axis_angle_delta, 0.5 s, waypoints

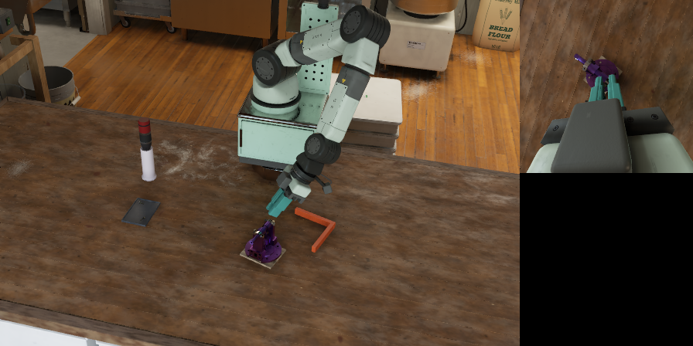R 404 58 141, 25 -50 -83, -88 -48 3, 11. Camera 1693 292 1228, -79 -17 -59, -23 97 3

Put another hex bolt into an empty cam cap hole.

position: -0.6 -17.9 5.6; rotation: 0.22 0.70 0.67 27.3; gripper: 1.6
